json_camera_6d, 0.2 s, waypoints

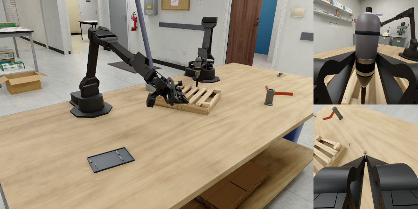R 123 -12 1021, 73 50 46, 8 61 -79, 2. L 249 -223 1459, -33 29 -90, -94 -12 30, 35. Camera 512, 0 -93 -37
{"right": {"position": [0.123, -0.012, 1.021], "rotation": [0.675, -0.616, -0.406, 0.082, 0.610, -0.788], "gripper": 0.002}, "left": {"position": [0.249, -0.223, 1.459], "rotation": [0.020, -0.948, -0.316, -0.945, -0.121, 0.304], "gripper": 0.035}}

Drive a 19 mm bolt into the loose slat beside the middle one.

{"right": {"position": [0.163, -0.045, 1.050], "rotation": [0.552, -0.742, -0.379, 0.188, 0.554, -0.811], "gripper": 0.000}, "left": {"position": [0.259, -0.222, 1.454], "rotation": [0.100, -0.936, -0.339, -0.947, -0.194, 0.256], "gripper": 0.025}}
